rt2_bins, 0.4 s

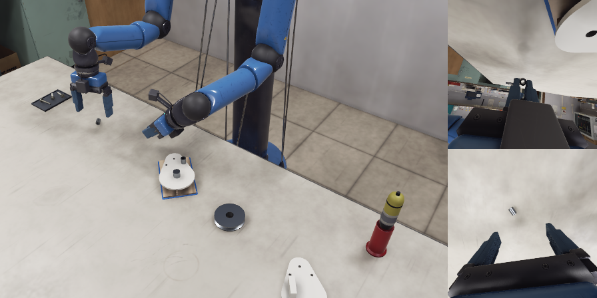R 528 -174 80, 9 4 -100, -34 94 0, 94. L 489 29 65, 11 -75 -65, 99 14 0, 14. Base. Camera 1134 788 818, -61 -46 -65, -60 80 0

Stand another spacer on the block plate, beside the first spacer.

0 128 128 128 128 128 128 0 134 144 130 179 135 103 254 128 128 128
